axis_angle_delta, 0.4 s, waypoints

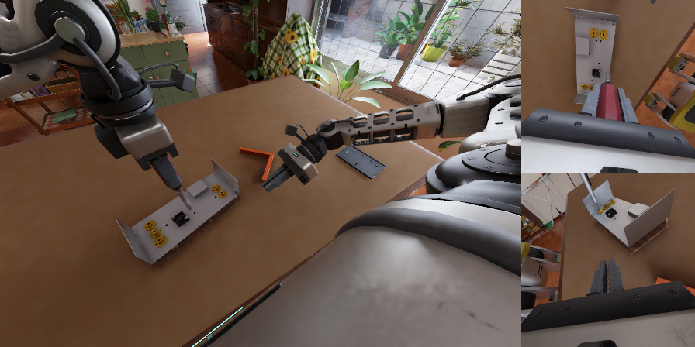R 325 -210 88, 8 87 -49, 96 -19 -19, 5. L 361 -14 229, -1 -1 -100, -99 -12 1, 28. Base. Head -33 50. Camera 105 -42 469, 54 -35 -77, -55 -84 0

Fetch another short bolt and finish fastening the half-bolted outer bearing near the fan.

right position: 2.4 -12.1 -1.0; rotation: -0.79 0.60 -0.10 26.7; gripper: 0.7
left position: 5.1 8.3 -2.8; rotation: 0.84 -0.55 0.03 0.5; gripper: 0.0
base: 0.0 0.0 0.0
head: 0.1 -0.1
